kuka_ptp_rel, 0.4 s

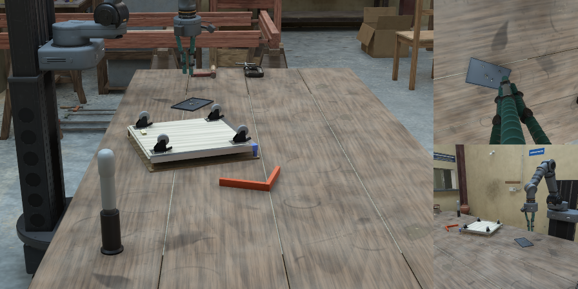R joints 3 13 18 124 -6 45 114, 502 -69 120, 1 7 -100, -54 84 6, 15. Torso joints 694. Base. Camera 602 -2428 649, 0 94 -33, 100 0 -1

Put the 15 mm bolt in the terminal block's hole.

PTP_REL {A1 -0.78, A2 6.85, A3 4.42, A4 1.83, A5 -1.58, A6 -7.77, A7 18.05}
